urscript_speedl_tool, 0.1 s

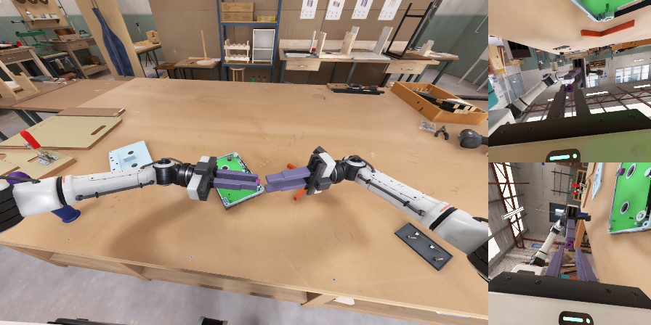R 72 352 290, -98 1 -22, 1 100 1, 29. L 26 350 295, 99 2 -12, 12 0 99, 18. Base. Camera 514, 0 68 73, 100 0 0

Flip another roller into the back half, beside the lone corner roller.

speedl(in_tool([-0.061, 0.013, -0.195, -0.48, -0.06, -0.28]), a=5) # right
rq_move(197) # right
speedl(in_tool([-0.042, -0.058, -0.156, -0.14, 0.60, 0.05]), a=5) # left
rq_move(230) # left
set_base([0.000, 0.000, 0.00])
